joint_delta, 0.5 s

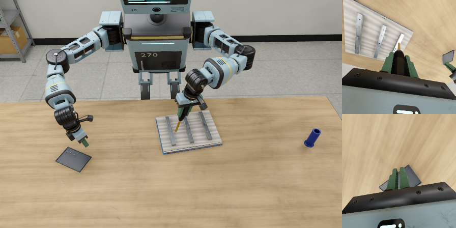R joints 117 49 -104 71 -75 72 -111, 594 -367 830, -1 18 -98, 78 62 11, 7. L joints 124 31 -89 88 103 -84 78, 550 111 981, -3 -22 -97, 36 -91 20, 29. Torso joints 392. Base. Camera 1385 19 1871, -68 3 -73, 4 100 0

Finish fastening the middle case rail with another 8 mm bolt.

R482446475293466518191501 L519495466482439417277471 T499 B500500500
